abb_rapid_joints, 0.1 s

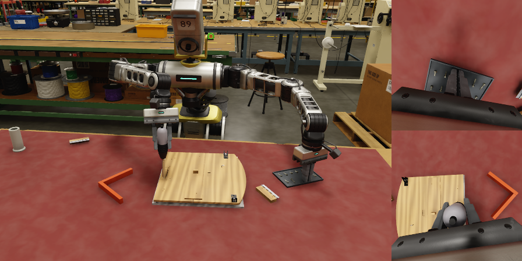R joints 106 7 -98 57 -88 73 -144, 621 -7 148, 41 11 -91, 26 -97 0, 33. L joints 92 51 -97 48 -85 86 -152, 537 480 15, 1 0 -100, 53 -85 0, 4. Torso joints 239. Base. Camera 1515 219 628, -90 -12 -42, -13 99 0
T_ROB_R: MoveAbsJ [106.2,6.5,-98.1,56.8,-87.9,73.4,-143.5], vmax, fine, tool0;
T_ROB_R: g_MoveTo 33.1;
T_ROB_L: MoveAbsJ [92.2,51.5,-97.3,48.3,-85.4,86.5,-151.6], vmax, fine, tool0;
T_ROB_L: g_MoveTo 3.7;
Set_torso [238.6];
Set_base [0.0,0.0,0.0];

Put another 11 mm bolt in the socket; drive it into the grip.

T_ROB_R: MoveAbsJ [105.4,6.5,-98.5,56.8,-88.2,72.7,-143.5], vmax, fine, tool0;
T_ROB_R: g_MoveTo 23.5;
T_ROB_L: MoveAbsJ [92.1,51.0,-97.3,47.5,-85.3,86.7,-152.0], vmax, fine, tool0;
T_ROB_L: g_MoveTo 6.2;
Set_base [-0.1,0.0,0.0];
